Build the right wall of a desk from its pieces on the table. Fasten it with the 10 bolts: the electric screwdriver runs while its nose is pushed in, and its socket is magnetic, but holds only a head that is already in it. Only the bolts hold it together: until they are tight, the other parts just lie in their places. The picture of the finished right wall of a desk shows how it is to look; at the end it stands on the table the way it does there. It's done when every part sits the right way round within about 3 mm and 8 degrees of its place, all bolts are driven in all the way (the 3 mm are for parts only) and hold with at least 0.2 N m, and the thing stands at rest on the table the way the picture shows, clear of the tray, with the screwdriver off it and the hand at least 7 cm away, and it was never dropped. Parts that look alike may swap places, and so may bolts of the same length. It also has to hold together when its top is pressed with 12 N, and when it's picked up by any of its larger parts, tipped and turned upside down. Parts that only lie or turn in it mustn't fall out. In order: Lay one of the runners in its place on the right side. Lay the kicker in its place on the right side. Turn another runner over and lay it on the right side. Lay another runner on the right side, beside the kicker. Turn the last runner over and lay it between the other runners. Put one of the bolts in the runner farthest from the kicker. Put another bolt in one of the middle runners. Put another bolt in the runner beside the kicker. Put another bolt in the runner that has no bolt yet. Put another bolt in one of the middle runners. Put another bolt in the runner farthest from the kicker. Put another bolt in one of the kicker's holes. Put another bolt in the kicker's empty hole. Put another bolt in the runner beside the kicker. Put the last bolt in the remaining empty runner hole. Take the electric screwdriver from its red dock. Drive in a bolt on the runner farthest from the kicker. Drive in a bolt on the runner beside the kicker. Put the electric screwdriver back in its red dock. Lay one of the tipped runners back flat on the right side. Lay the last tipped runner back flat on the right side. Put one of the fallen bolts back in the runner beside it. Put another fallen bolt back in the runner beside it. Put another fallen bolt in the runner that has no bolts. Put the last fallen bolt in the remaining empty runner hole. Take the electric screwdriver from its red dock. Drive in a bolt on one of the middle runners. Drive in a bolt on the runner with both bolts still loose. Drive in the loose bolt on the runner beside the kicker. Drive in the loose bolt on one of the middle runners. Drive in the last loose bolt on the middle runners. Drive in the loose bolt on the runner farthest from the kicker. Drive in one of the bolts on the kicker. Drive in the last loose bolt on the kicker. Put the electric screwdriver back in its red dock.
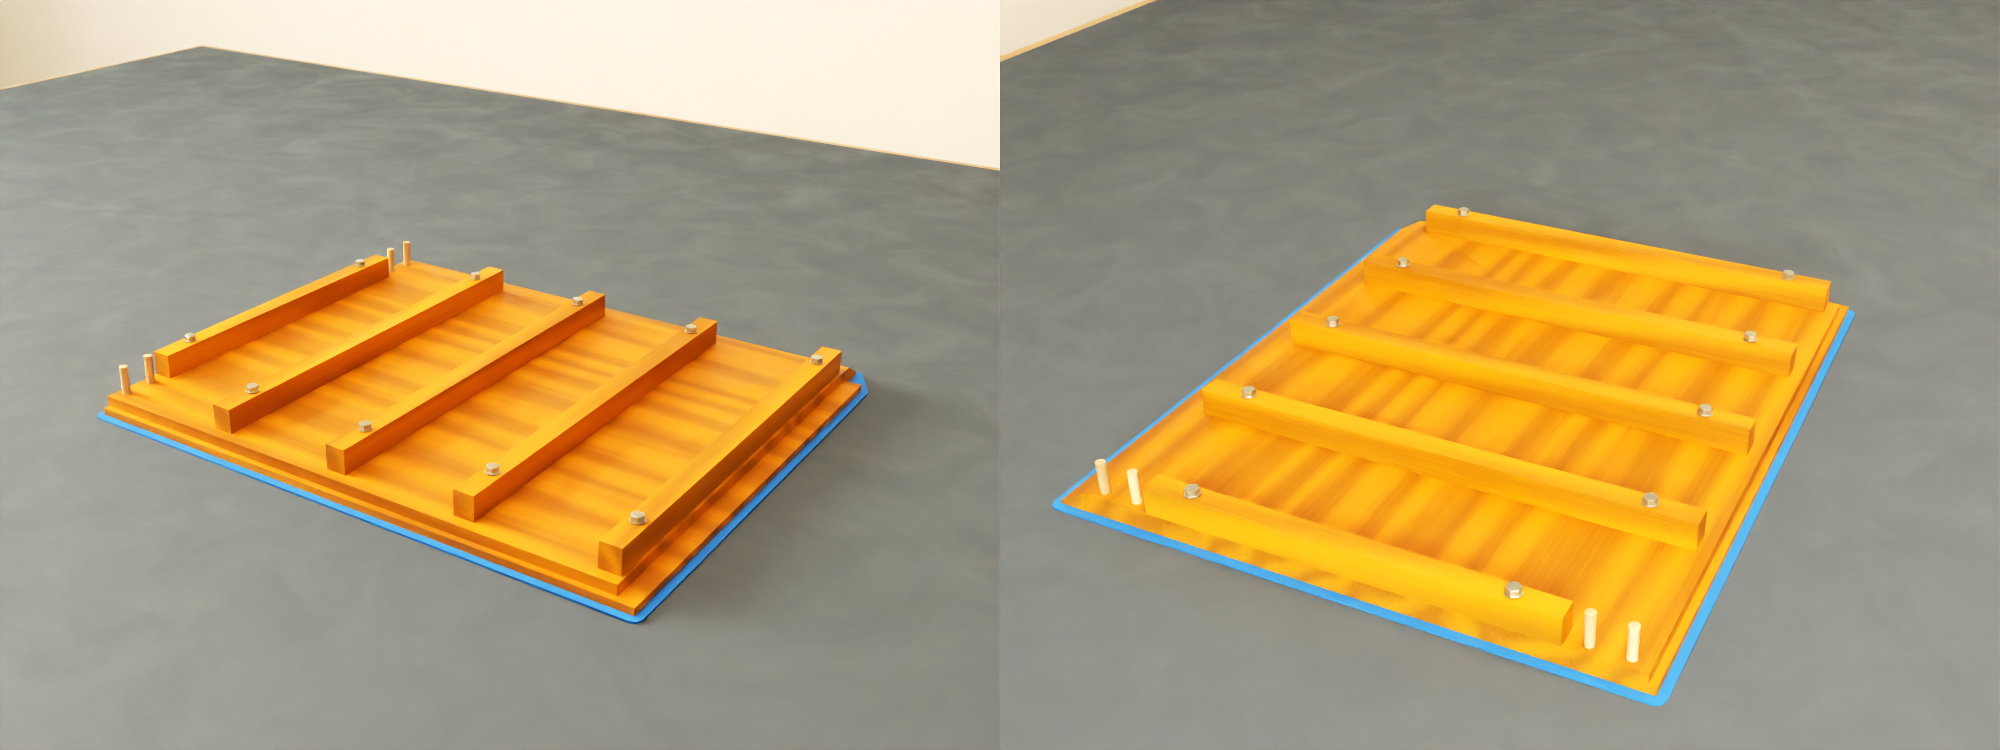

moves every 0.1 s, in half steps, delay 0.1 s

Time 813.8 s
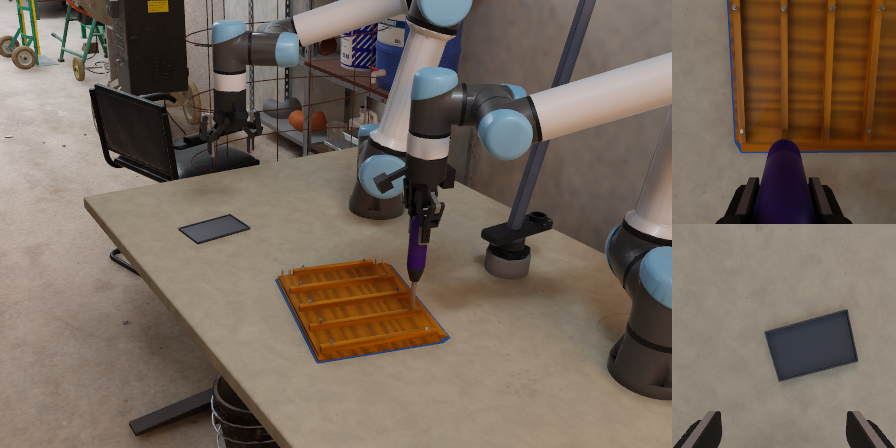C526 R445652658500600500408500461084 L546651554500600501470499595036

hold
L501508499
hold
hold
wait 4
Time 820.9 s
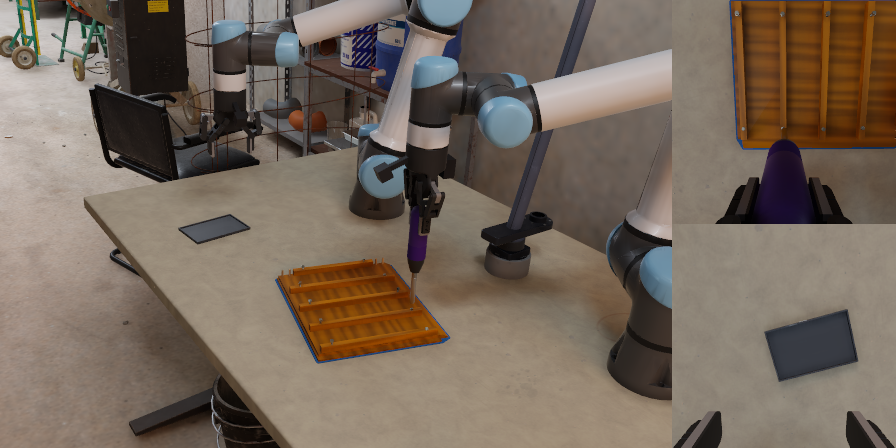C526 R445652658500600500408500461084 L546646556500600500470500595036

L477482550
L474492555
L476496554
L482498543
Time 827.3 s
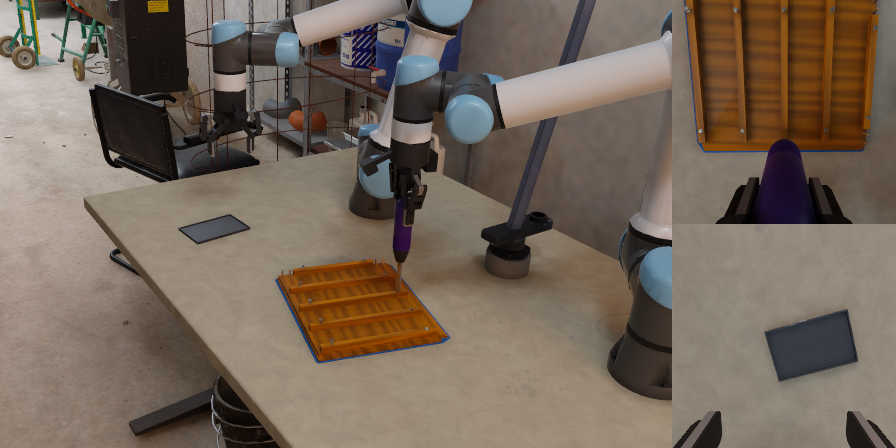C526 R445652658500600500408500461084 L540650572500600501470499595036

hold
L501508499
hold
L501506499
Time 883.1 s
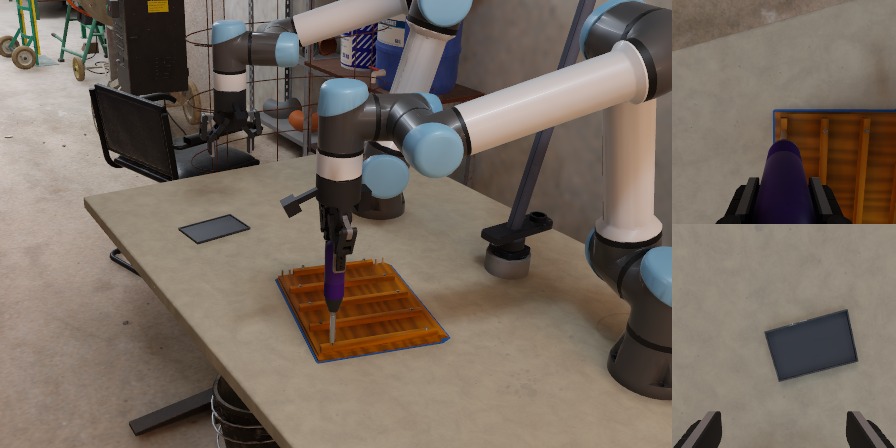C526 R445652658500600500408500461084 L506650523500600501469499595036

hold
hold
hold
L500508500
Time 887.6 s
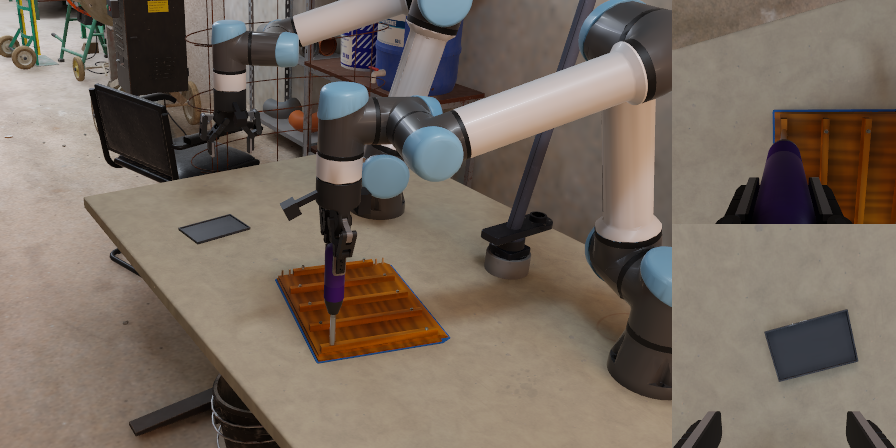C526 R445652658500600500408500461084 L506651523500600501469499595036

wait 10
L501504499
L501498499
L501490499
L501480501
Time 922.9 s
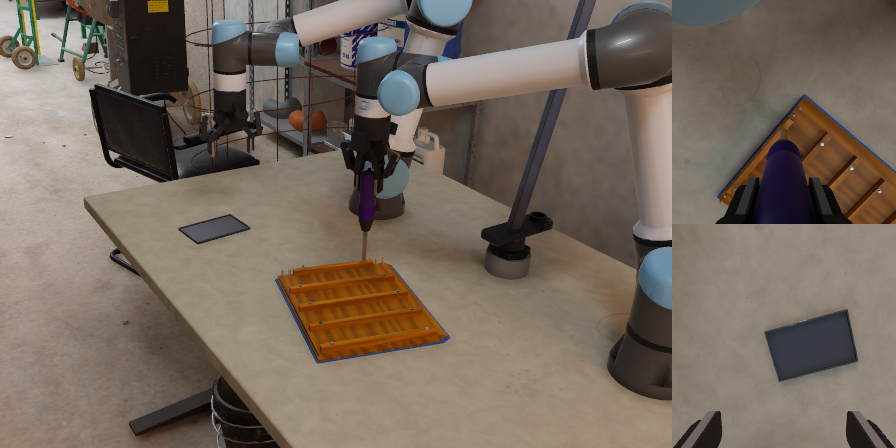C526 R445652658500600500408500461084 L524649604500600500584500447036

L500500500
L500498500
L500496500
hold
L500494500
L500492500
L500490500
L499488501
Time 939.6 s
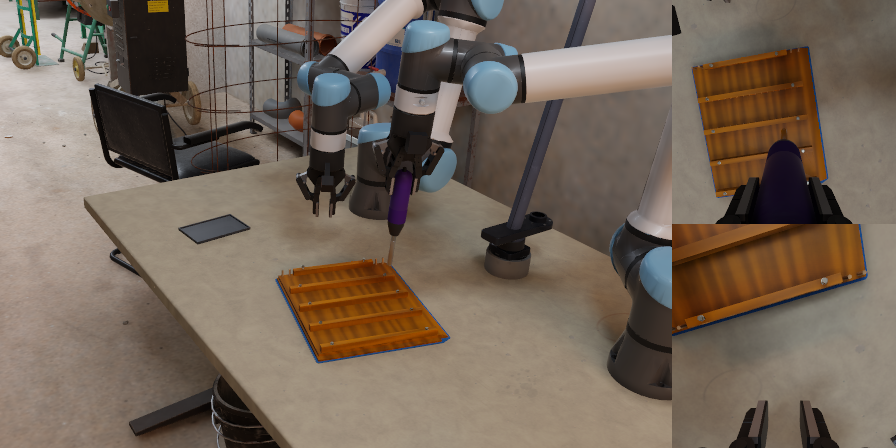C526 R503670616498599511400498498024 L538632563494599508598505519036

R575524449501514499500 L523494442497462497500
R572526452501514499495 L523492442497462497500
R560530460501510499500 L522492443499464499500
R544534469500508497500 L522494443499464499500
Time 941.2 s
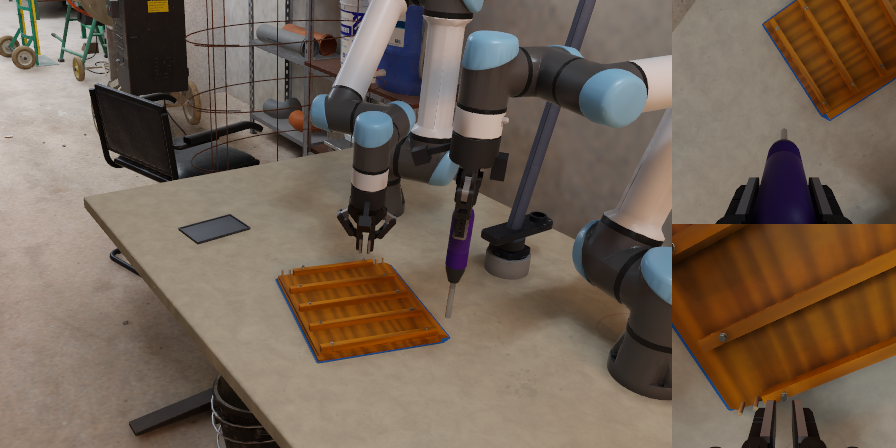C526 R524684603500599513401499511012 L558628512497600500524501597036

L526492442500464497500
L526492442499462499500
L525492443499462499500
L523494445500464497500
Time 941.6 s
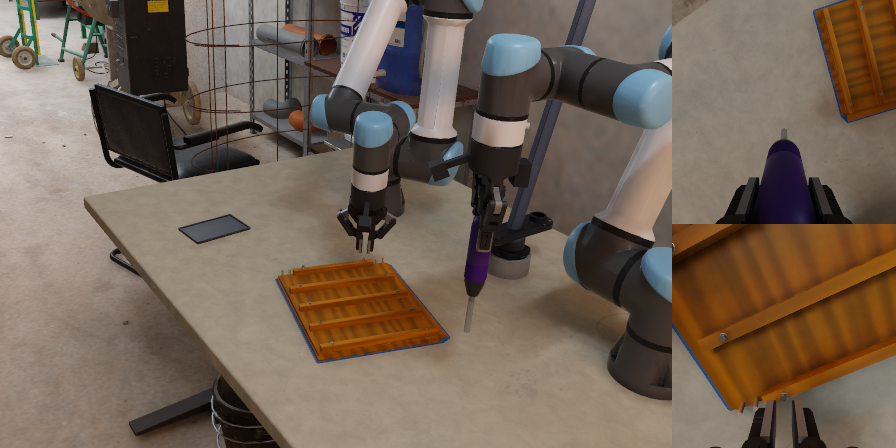C526 R524684603500599513401499511012 L563626499498600500495500600036

L521494449500468497500
L518492457500472497500
L513494470500480497500
L508496482500488500500
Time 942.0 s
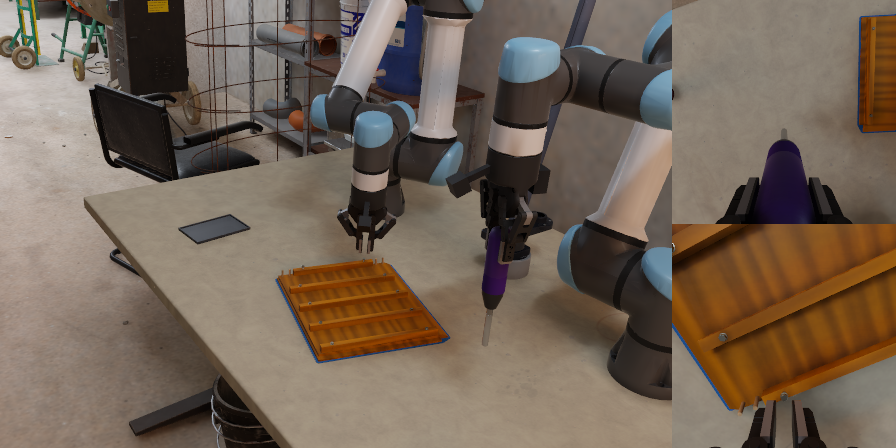C526 R524684603500599513401499511012 L567625489500600500472500596036

L503496492
hold
L500498500499500499500
hold
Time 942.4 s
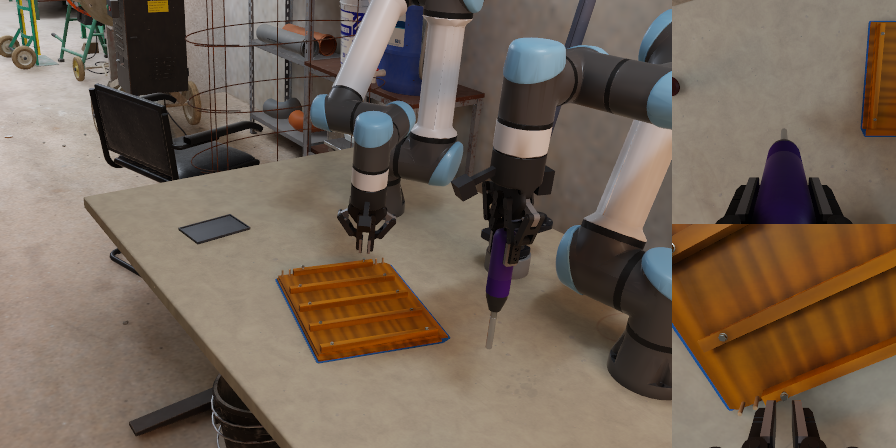C526 R524684603500599513401499511012 L568625487499600500469500595036

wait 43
R500502500
R500508500
R499512501
R500516503
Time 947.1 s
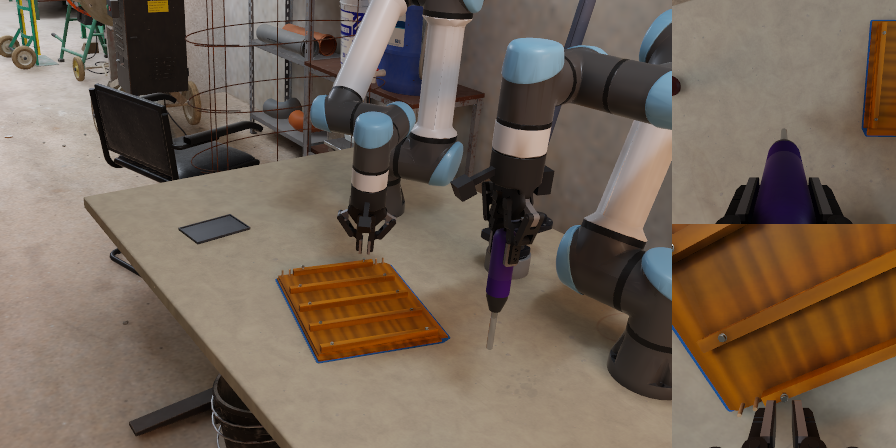C526 R524684603500599514401499511012 L568625487500600500469500595036

R500516503
R500514503
R499510501
R500508500
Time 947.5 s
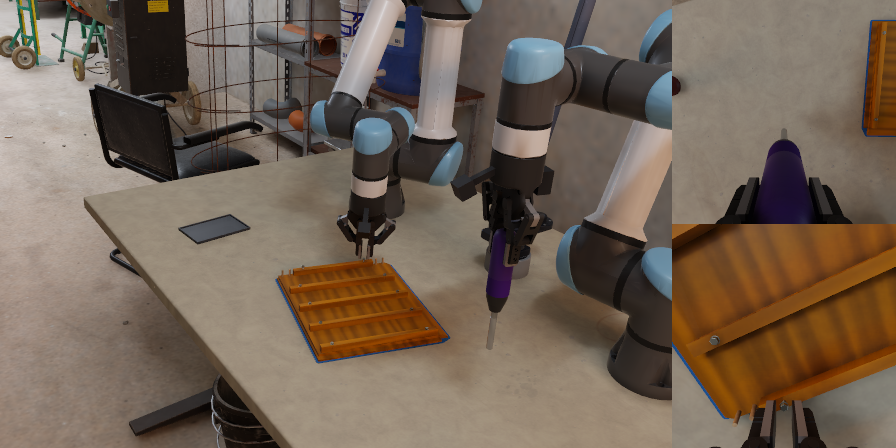C526 R524688603500599514401499511012 L568625487500600500469500595036

R500506500
hold
hold
hold
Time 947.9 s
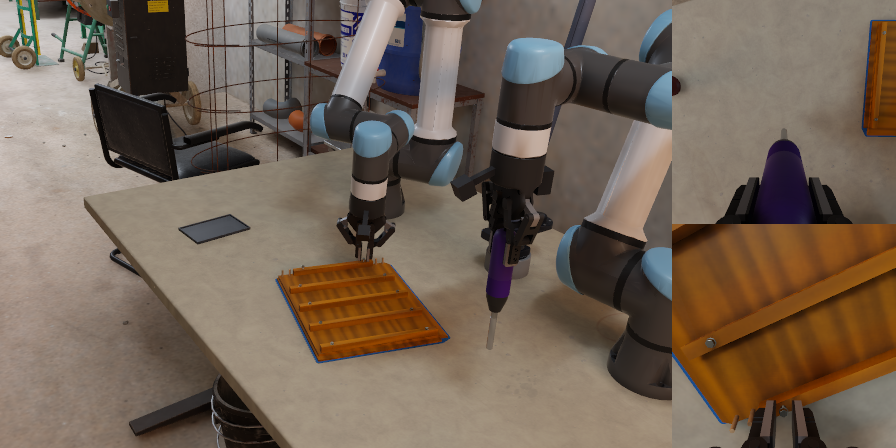C526 R524689604500599513401499511012 L568625487500600500469500595036

hold
hold
hold
hold
R500500500500500500488
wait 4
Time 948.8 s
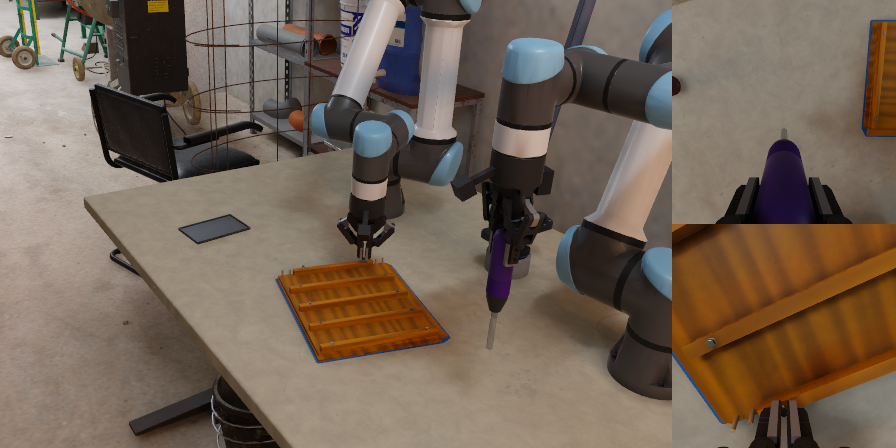C526 R524689604500599513401499511004 L568625487500600500469500595036

hold
hold
hold
hold
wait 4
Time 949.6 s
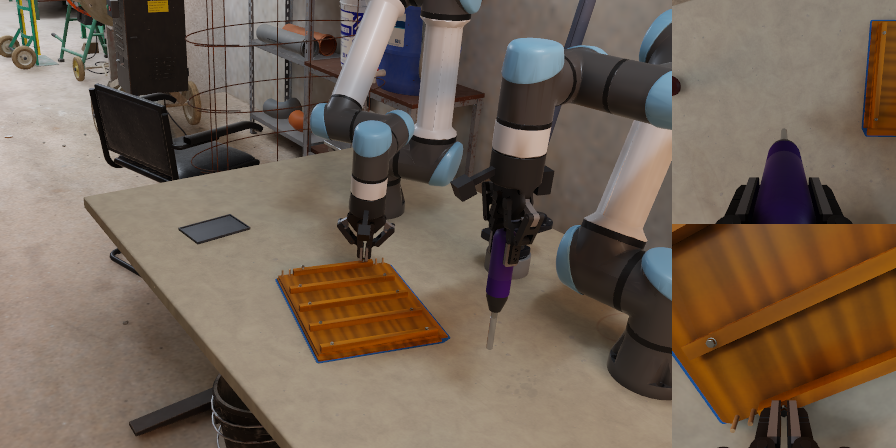C526 R524689604500599513401499511004 L568625487500600500469500595036

R500500500500496500500
R500500500500460494500
R500500500501420489500
R500502500501400486500
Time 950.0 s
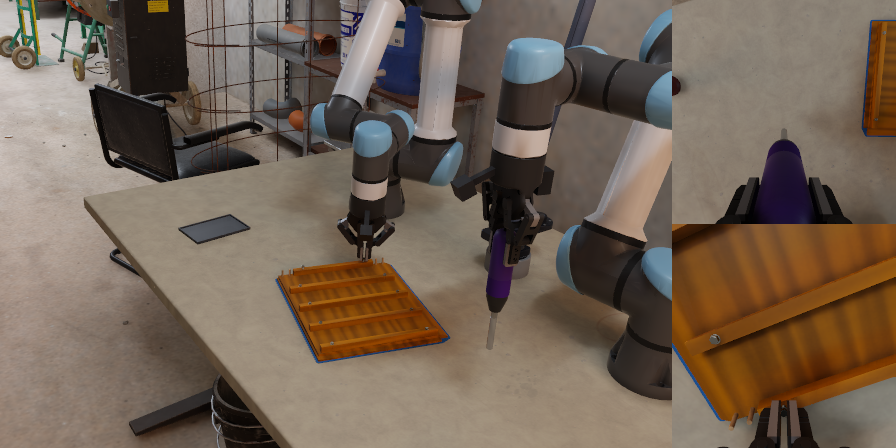C526 R524689603500599513400500499004 L568625487500600500469500595036

R500506503501394486500
R500504500501394486500
R500500500500524503500
R500500500499568508500
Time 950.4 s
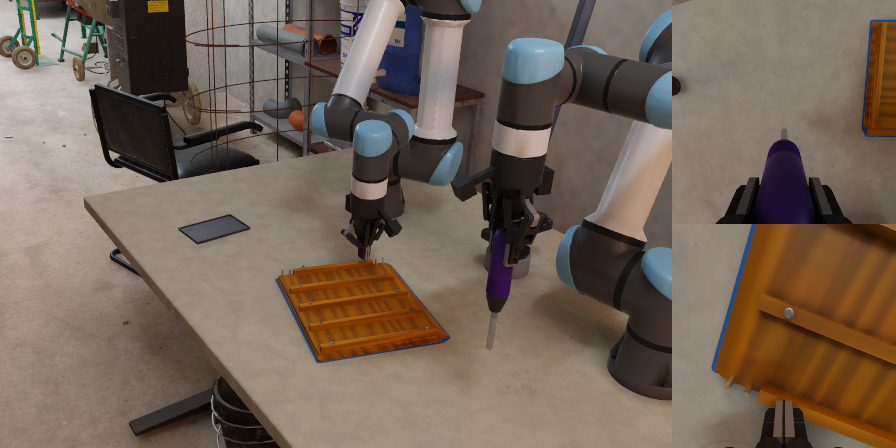C526 R524688603500599514429510430000 L568625487500600500469500595036

hold
hold
hold
hold
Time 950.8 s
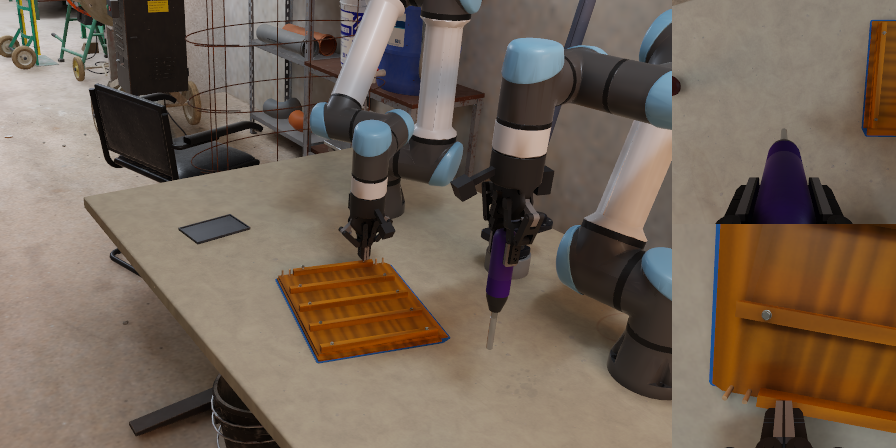C526 R524688603500599514412507454000 L568625487500600500469500595036

hold
hold
hold
hold
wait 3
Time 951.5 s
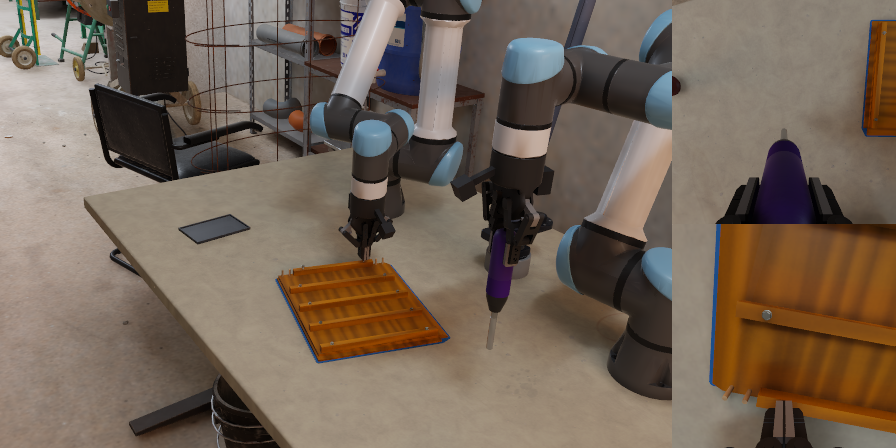C526 R524688603500599514412507454000 L568625487500600500469500595036

hold
hold
hold
hold
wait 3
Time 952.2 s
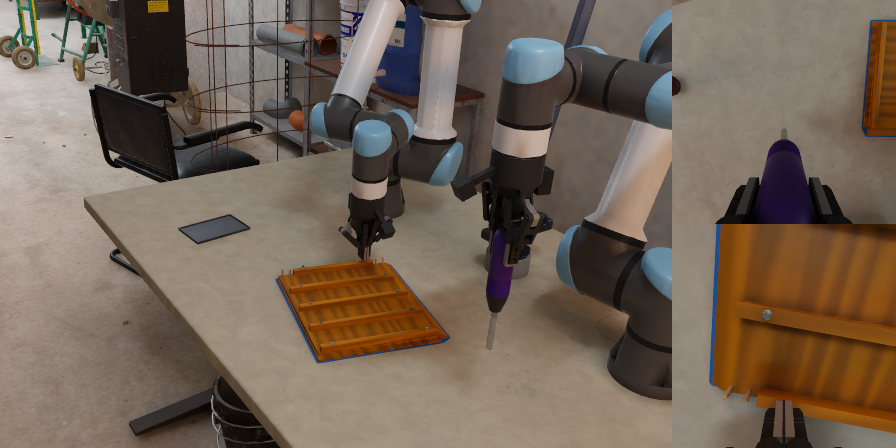C526 R524688603500599514412507454000 L568625487500600500469500595036

hold
hold
hold
hold
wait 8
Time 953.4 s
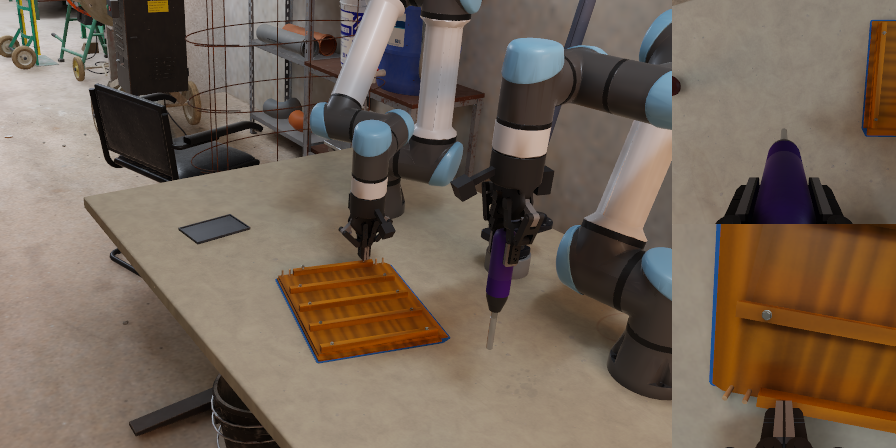C526 R524688603500599514412507454000 L568625487500600500469500595036

hold
hold
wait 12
R500500500500500500514
R500500500500500500511
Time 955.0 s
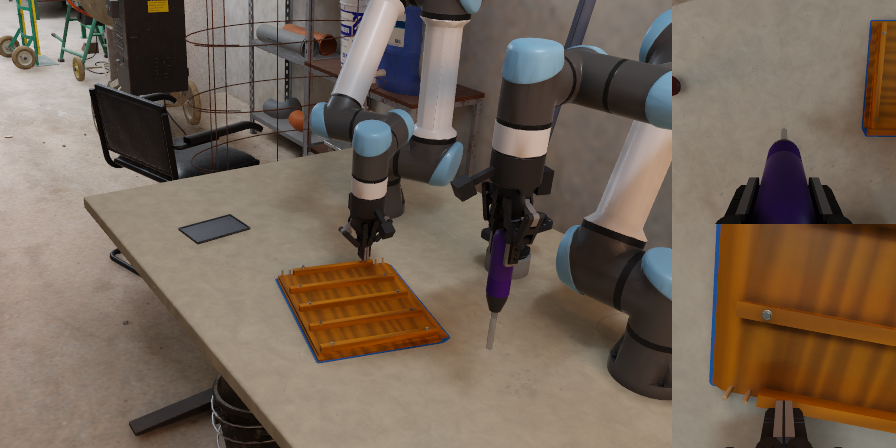C526 R524688603500599514412507454000 L568625487500600500469500595036

hold
hold
hold
hold
R500498500500502500500
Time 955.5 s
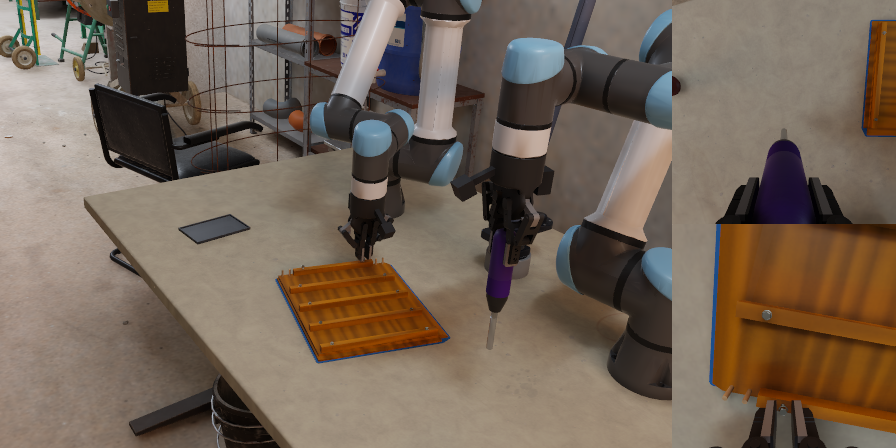C526 R524688603500599514412507454011 L568625487500600500469500595036

R500498500499508501500
R500498500500516503500
R500500500500526503500
R500500500498532504500
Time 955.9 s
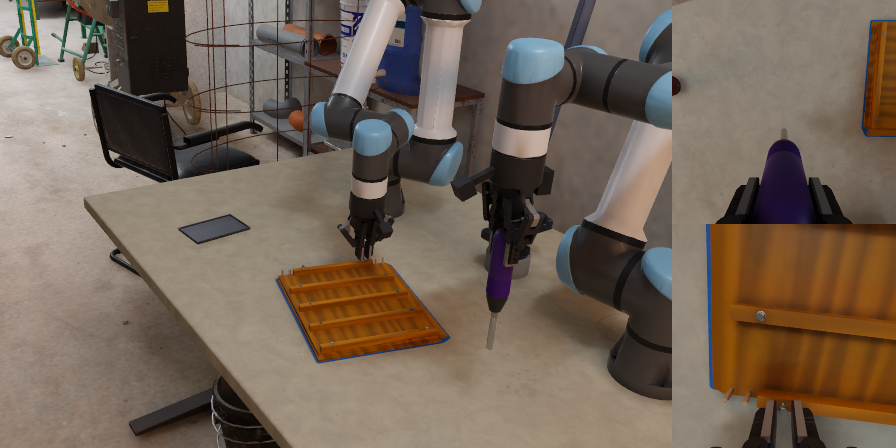C526 R524688603500599514408505461011 L568625487500600500469500595036

R500500500498534504500
R500500500500536506500
R500500500501536504500
R500498500501534504500
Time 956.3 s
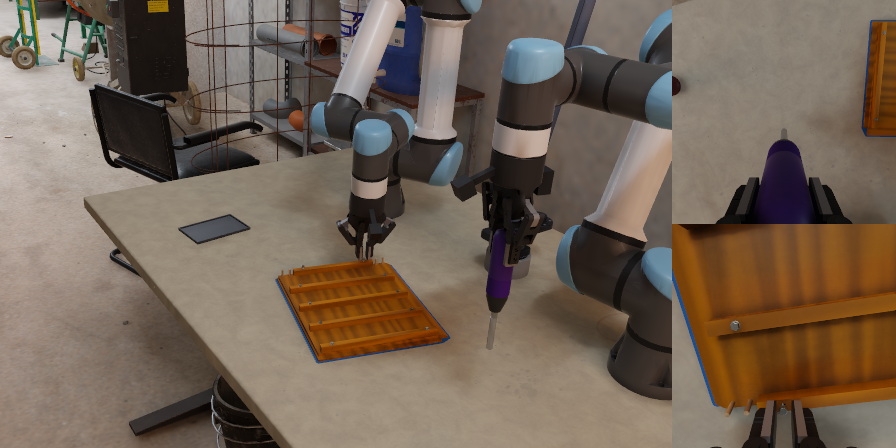C526 R524688603500599513401502487011 L568625487500600500469500595036

R500500500501532504500
R500502500500528503500
R500504500500518503500
R501504501501508501500
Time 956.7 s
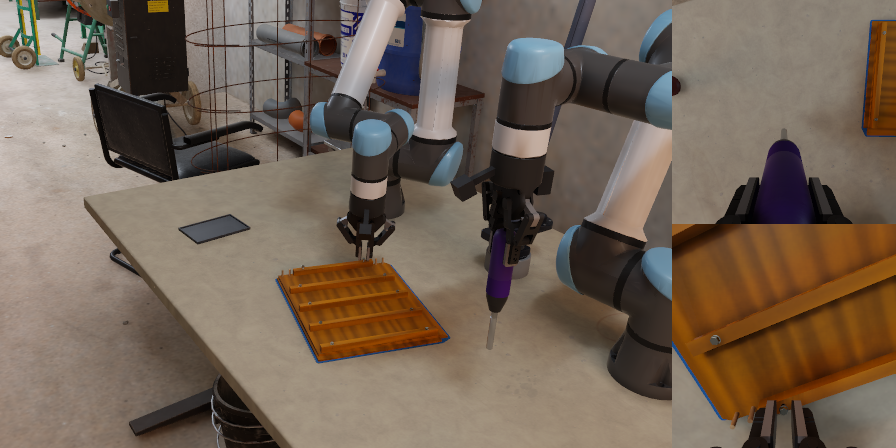C526 R524688603501599513400499510011 L568625487500600500469500595036

R500504503500502500500
R499504501
hold
hold
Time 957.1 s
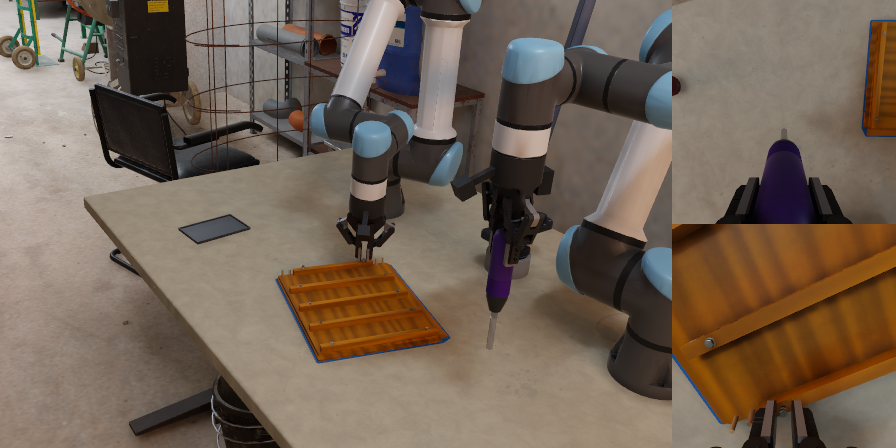C526 R524689604500599513401499512011 L568625487500600500469500595036

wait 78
R500500500500500500489
hold
hold
hold
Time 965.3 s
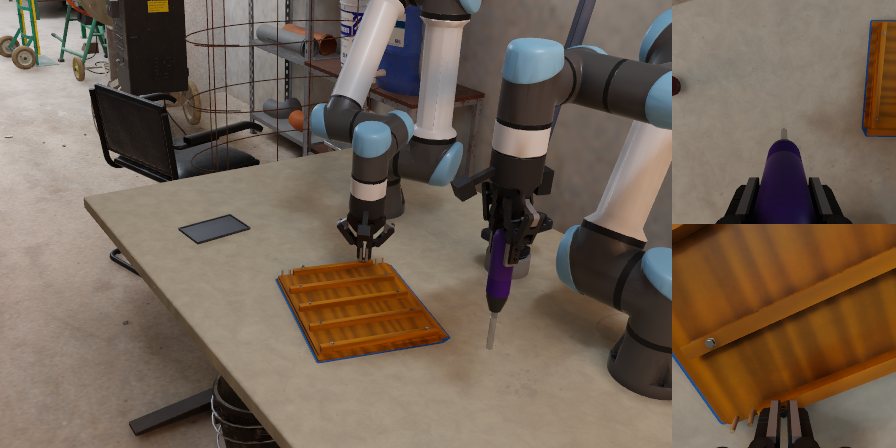C526 R524689604501599513401499512005 L568625487500600500469500595036

hold
hold
hold
hold
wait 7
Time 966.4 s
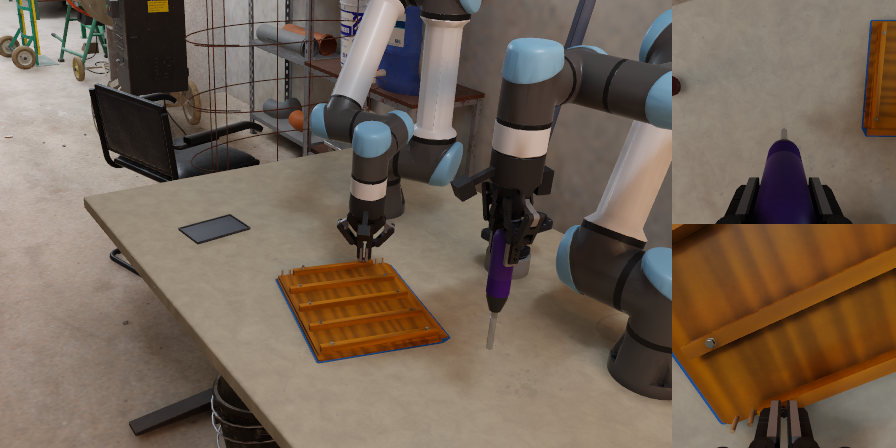C526 R524689604501599513401499512005 L568625487500600500469500595036

hold
hold
hold
hold
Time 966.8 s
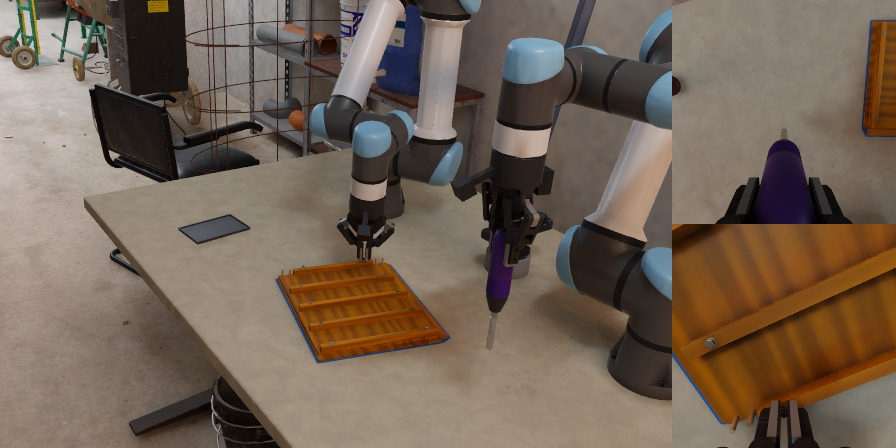C526 R524689604501599513401499512005 L568625487500600500469500595036

hold
hold
hold
hold
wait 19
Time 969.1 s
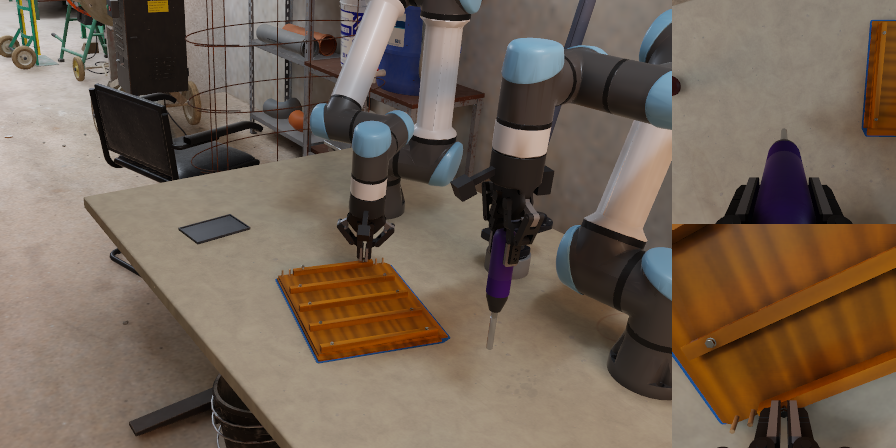C526 R524689604501599513401499512005 L568625487500600500469500595036

hold
hold
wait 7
R500502500500492500500
R500504500501482499500
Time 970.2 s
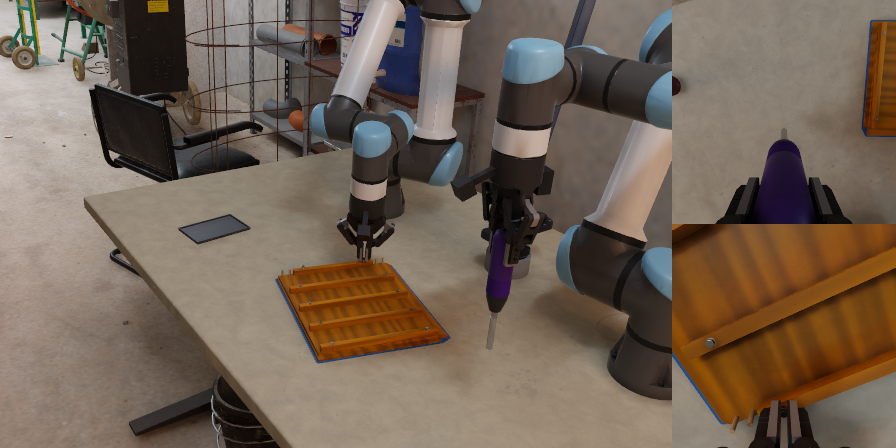C526 R524689604501599513401499512005 L568625487500600500469500595036

R500506500500474497500
R499508501499472496500
R499506501499472496500
R499506501500472497500
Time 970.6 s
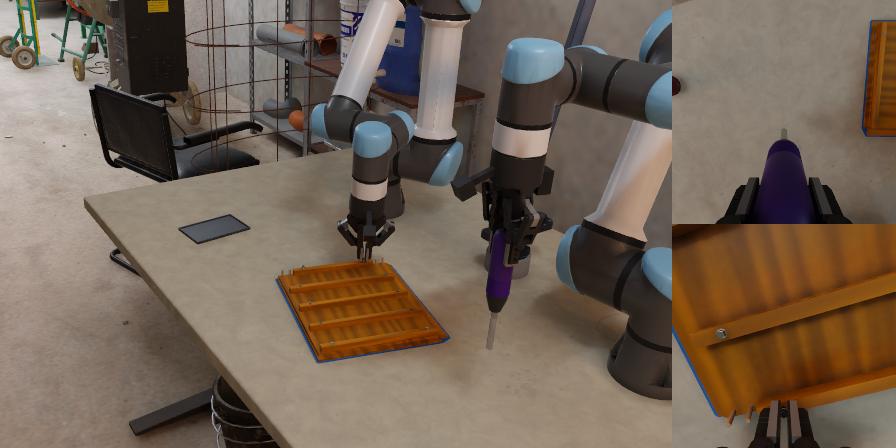C526 R524689604501599513400501495005 L568625487500600500469500595036

R499506501500472497500
R499506501500472497500
R499506501501478499500
hold
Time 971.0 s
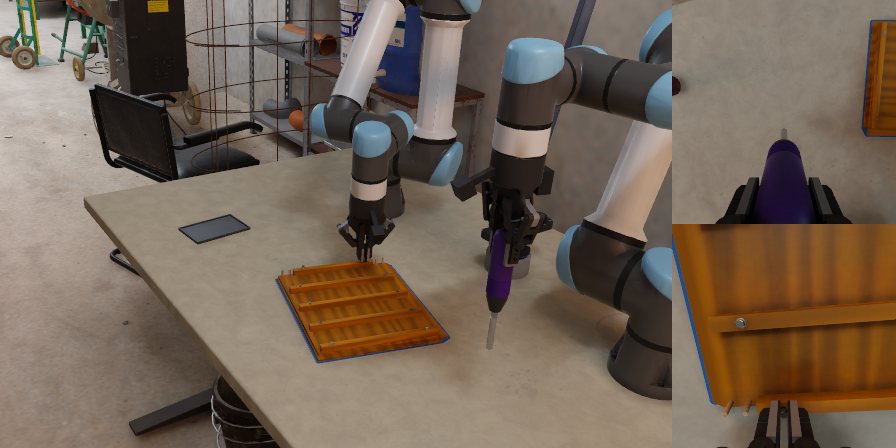C526 R524689603501599513403504475005 L568625487500600500469500595036

hold
hold
hold
hold
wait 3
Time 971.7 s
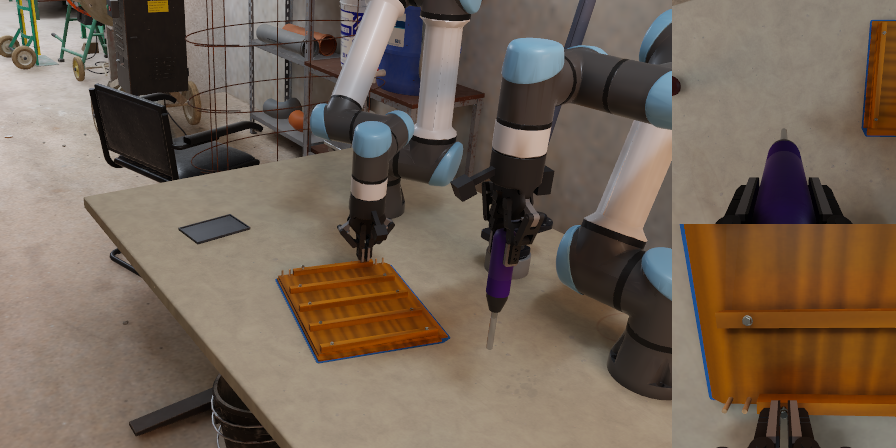C526 R524689603500599513404504471005 L568625487500600500469500595036

hold
hold
hold
hold
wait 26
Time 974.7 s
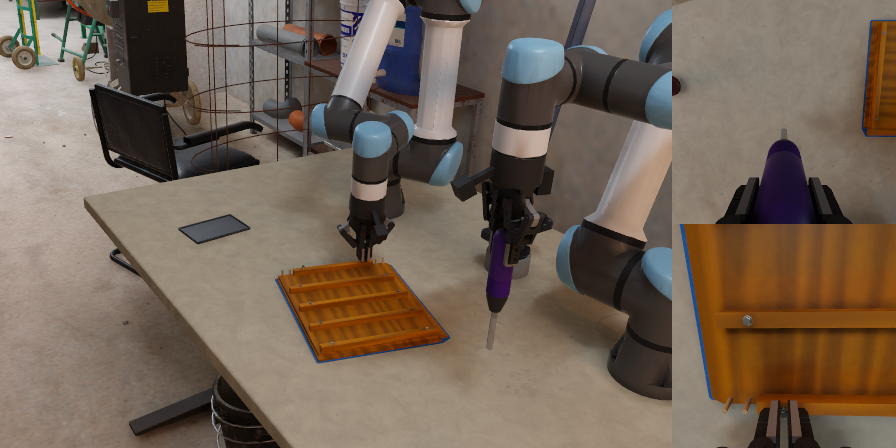C526 R524689603500599513404504471005 L568625487500600500469500595036

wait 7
R499506501500502500500
R499506501501510501500
R499506501500522503500
R499506501500528506500
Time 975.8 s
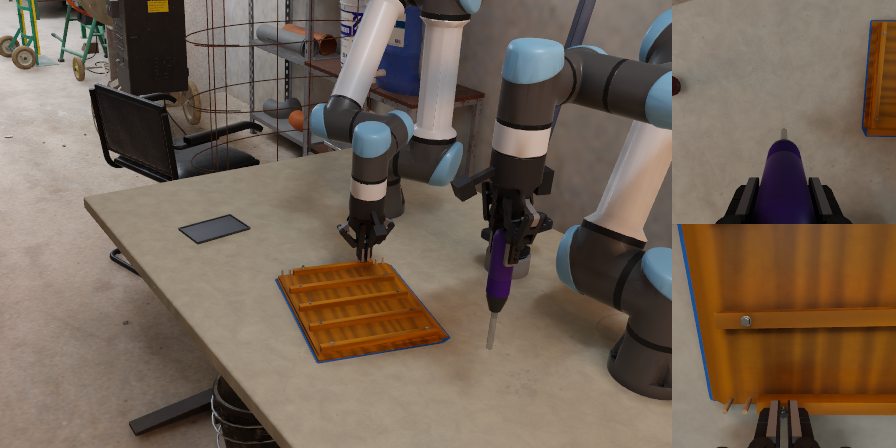C526 R524689603501599514404504474005 L568625487500600500469500595036

R499506501500528506500
R499506501501528504500
R499506501500528503500
R499504501500526503500
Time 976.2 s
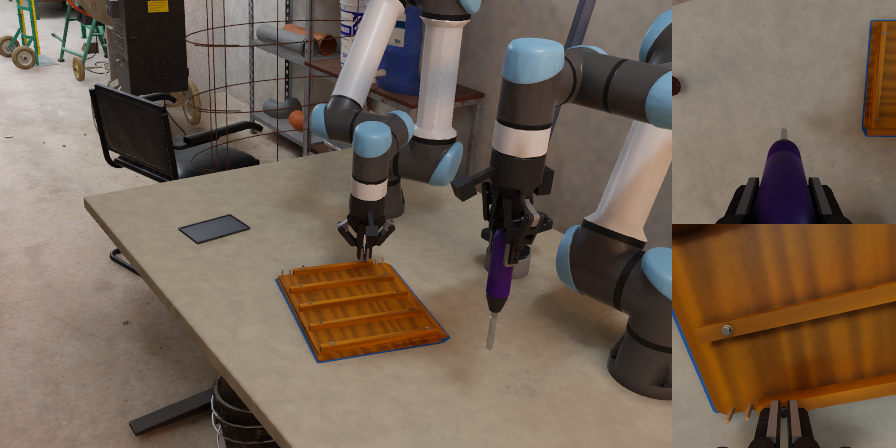C526 R524689603501599514400501494005 L568625487500600500469500595036

R499504501501522504500
R500506500500514503500
hold
hold
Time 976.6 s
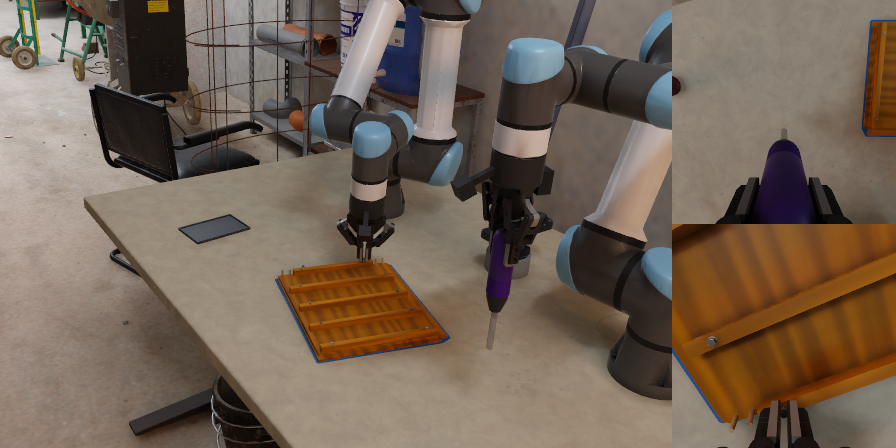C526 R524689604501599514400499509005 L568625487500600500469500595036

hold
hold
hold
hold
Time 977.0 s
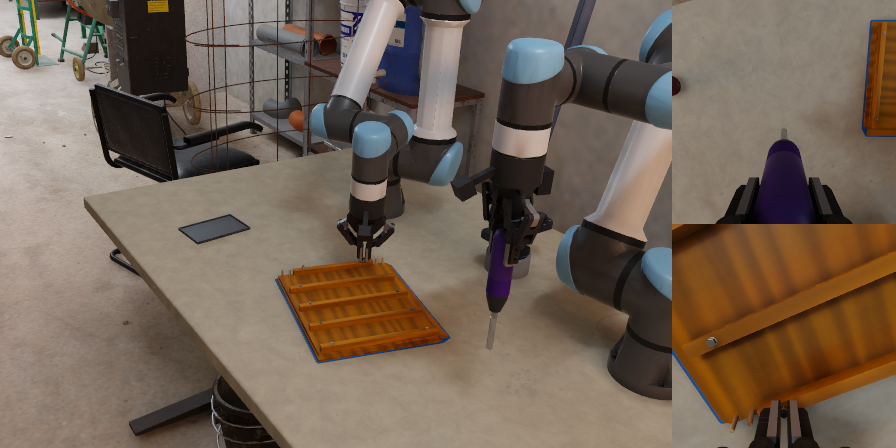C526 R524689604501599514400499510005 L568625487500600500469500595036

hold
hold
hold
R500512503
R500516503
R500520503
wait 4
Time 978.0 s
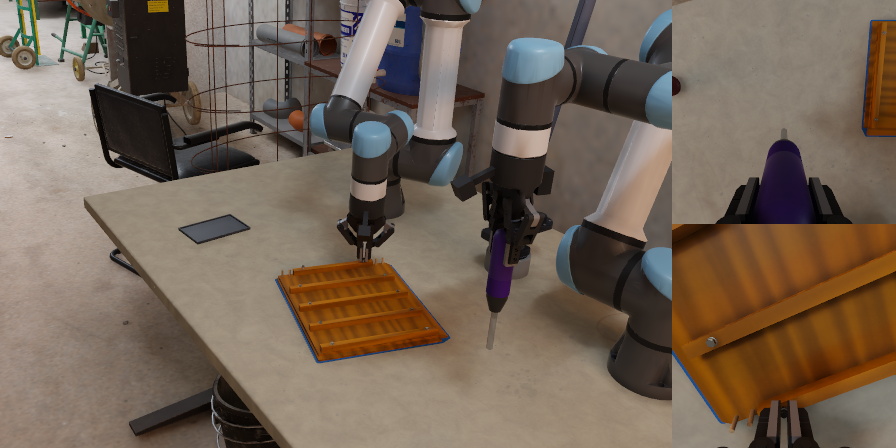C526 R524689604501599514400499510005 L568625487500600500469500595036

R500522503
hold
hold
hold
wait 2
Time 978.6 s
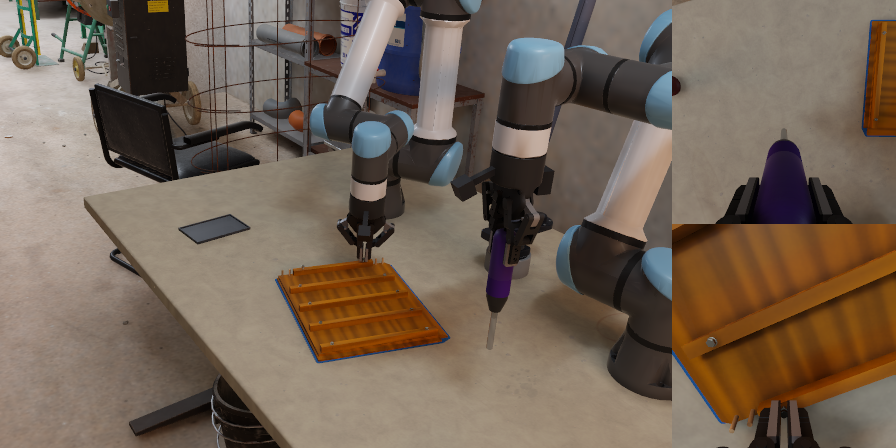C526 R524689604501599514400499510005 L568625487500600500469500595036

hold
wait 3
R500520503500496500500
R500520503500492500500
R500522503500490500500
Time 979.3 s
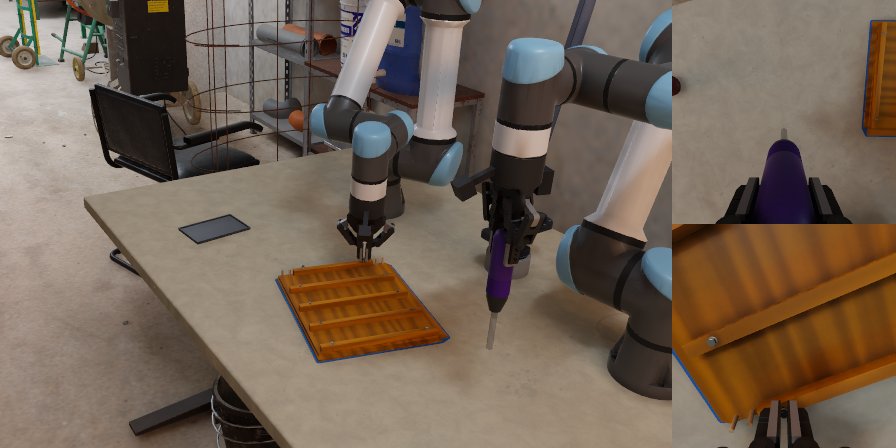C526 R524689603501599514400500508005 L568625487500600500469500595036

R500522503500490500500
R500520503499490499500
R500520503500490497500
R500520503501490499500
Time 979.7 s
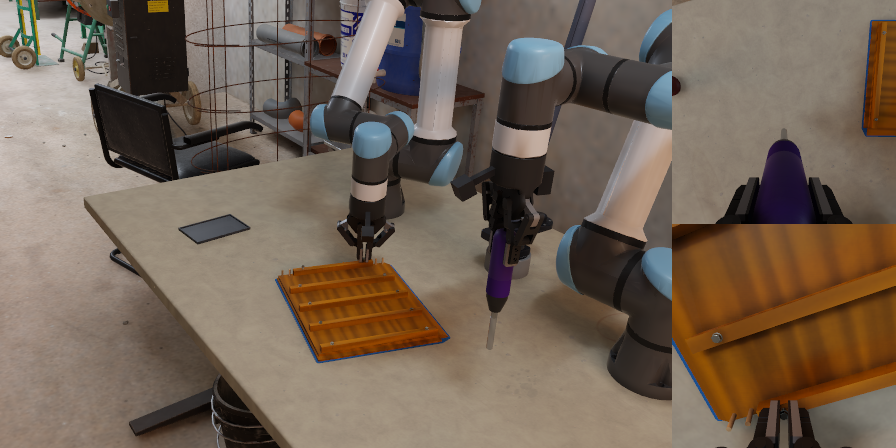C526 R524689603501599513400500501006 L568625487500600500469500595036

R498520504500490500500
R500520506500490500500
R500520506500492500500
R500520506500494500500
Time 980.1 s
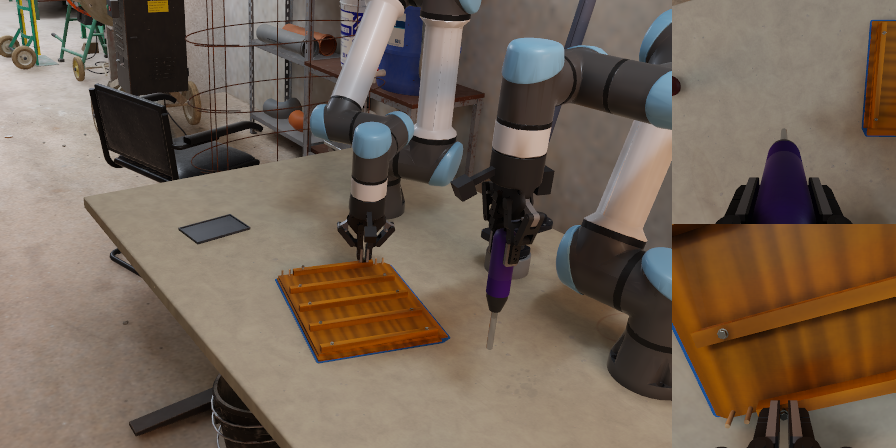C526 R524690603500599513400501495006 L568625487500600500469500595036

hold
hold
hold
hold
hold
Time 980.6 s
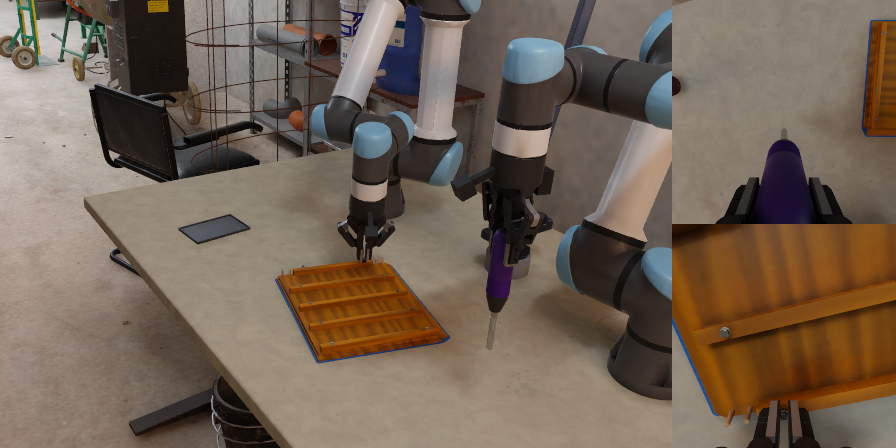C526 R524690603500599513400501493006 L568625487500600500469500595036

hold
hold
hold
hold
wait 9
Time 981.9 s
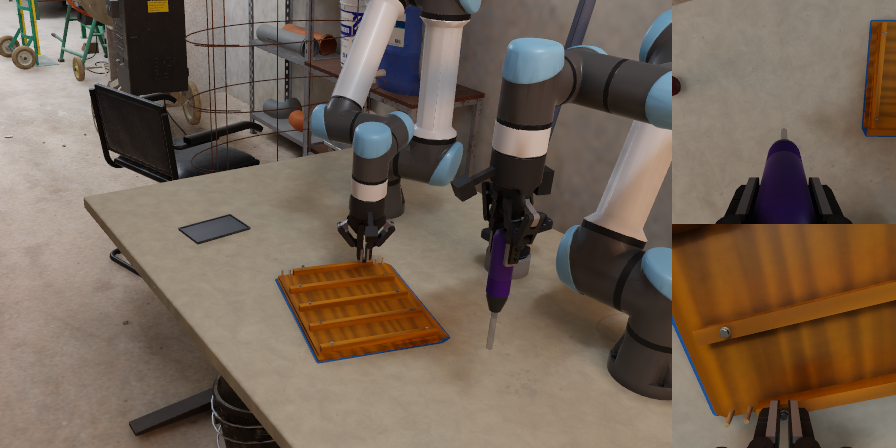C526 R524690603500599513400501493006 L568625487500600500469500595036

hold
hold
hold
hold
